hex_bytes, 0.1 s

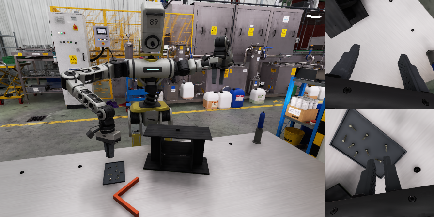R -247 487 698, 2 100 -9, -89 6 45, 14. L 299 176 925, -4 97 -24, 75 19 64, 64. Base. Camera 570, 0 34 94, 100 -1 0

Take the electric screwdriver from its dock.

7F38198677C87B8894DF57578C786A7C182F6206A7800800800
